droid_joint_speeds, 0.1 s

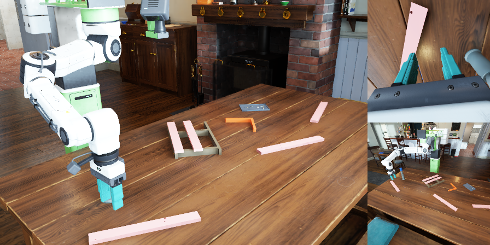R joints 59 91 -110 67 -81 72 85, 857 -238 86, -1 1 -100, -98 -19 1, 47. Torso joints 372. Base. Camera 1649 -526 625, -77 52 -36, 57 82 -3

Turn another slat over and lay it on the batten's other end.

[-0.06, -0.10, -0.04, -0.63, 0.11, 0.03, 0.53, 0.50, 0.000, 0.000, 0.000, 0.00]
